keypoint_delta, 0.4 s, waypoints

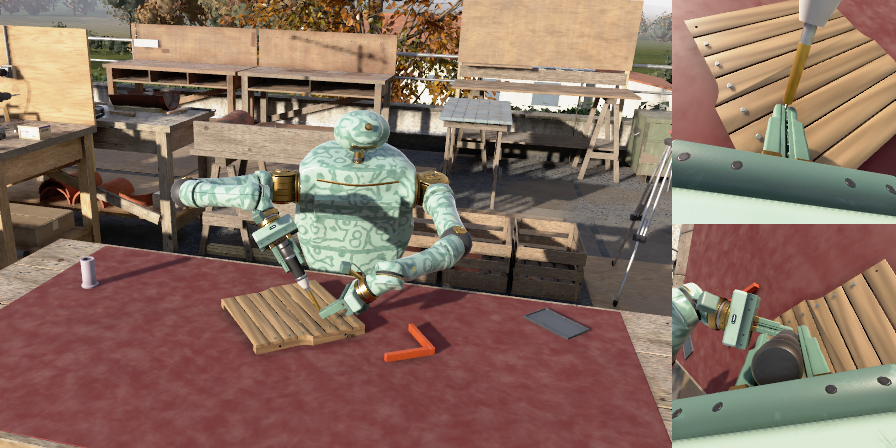R -89 643 1509, 53 70 -48, -85 45 -27, 32. L -4 772 1491, -76 62 19, 24 0 97, 1. Base. Camera 826, 1 33 94, 100 -3 0

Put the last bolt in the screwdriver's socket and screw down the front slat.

R500500500473514493527485510 L500500500502499514496499487 B500500500
